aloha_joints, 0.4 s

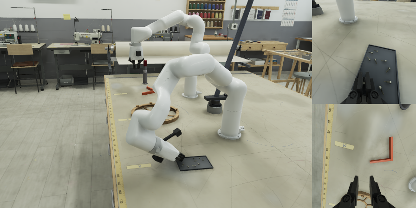R joints 27 -12 -39 126 -8 63 68, 469 -431 231, 0 0 -100, -97 -25 0, 24. L joints -9 54 -23 82 5 101 162, 414 537 30, -79 -22 -57, -26 96 0, 6. Camera 728 1462 645, -20 -91 -35, -98 21 2
[-0.150, 0.936, -0.398, 1.437, 0.083, 1.762, 2.825, 0.07, 0.479, -0.209, -0.679, 2.206, -0.143, 1.102, 1.189, 0.27]

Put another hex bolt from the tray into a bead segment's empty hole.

[-0.057, 0.819, -0.391, 1.532, 0.025, 1.701, 2.804, 0.00, 0.479, -0.209, -0.679, 2.205, -0.143, 1.102, 1.189, 0.27]
